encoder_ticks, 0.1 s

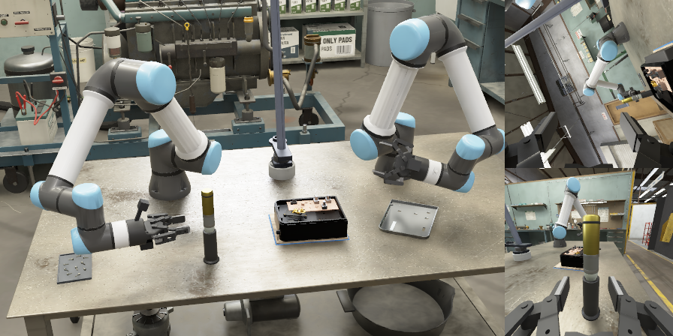R joints -35 37 95 43 45 1, 543 -390 135, -17 99 -1, 99 17 0, 57. L joints -31 21 125 36 48 -134, 354 253 205, -25 -93 27, 43 -35 -83, 85. Camera 2127 -376 1045, -90 11 -43, 14 99 -3
1648,2471,3131,2538,2562,2058,57,1692,2288,3475,2454,2595,518,85

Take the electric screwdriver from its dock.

1654,2467,3138,2541,2555,2058,57,1692,2288,3475,2454,2595,518,85
